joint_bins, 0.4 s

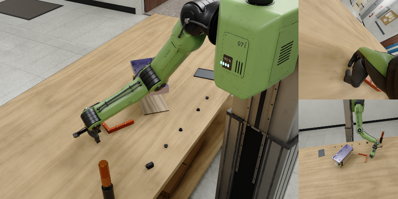R joints 2 34 63 -81 91, 306 -533 -2, -20 8 -98, -20 -98 -4, 3, tips 17 34 106, 19 60 108, 6 43 74, -10 41 66. Torso joints 816. Base. Camera 743 429 937, -50 -64 -58, -78 63 -4

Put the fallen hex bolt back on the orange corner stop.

121 131 142 121 134 9 128 128 128 128 128 128 128 128 128 128 128 128 128 128 128 128
